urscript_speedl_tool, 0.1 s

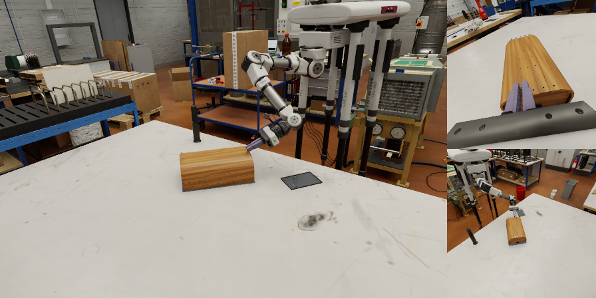R 85 525 1116, -89 44 -14, -15 0 99, 6. Base. Camera 661, -2 42 90, 100 5 0

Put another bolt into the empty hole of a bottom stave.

speedl(in_tool([-0.003, 0.000, 0.002, 0.00, 0.00, 0.00]), a=5)
rq_move(255)
set_base([0.000, 0.000, 0.00])
